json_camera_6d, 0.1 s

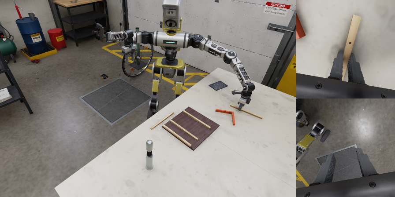R -145 -307 1495, 0 77 64, -78 40 -48, 44. L 727 79 1484, 1 77 64, 62 -50 60, 11. Base. Camera 1011, 0 -77 -63
{"right": {"position": [-0.145, -0.307, 1.495], "rotation": [0.627, 0.498, -0.599, -0.779, 0.399, -0.483], "gripper": 0.044}, "left": {"position": [0.727, 0.079, 1.484], "rotation": [-0.781, -0.396, 0.483, 0.624, -0.505, 0.596], "gripper": 0.011}, "base": [0.000, 0.000, 0.000]}

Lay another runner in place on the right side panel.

{"right": {"position": [-0.144, -0.307, 1.494], "rotation": [0.627, 0.498, -0.599, -0.779, 0.399, -0.483], "gripper": 0.044}, "left": {"position": [0.727, 0.072, 1.479], "rotation": [-0.782, -0.395, 0.482, 0.623, -0.507, 0.595], "gripper": 0.000}, "base": [0.000, 0.000, 0.000]}
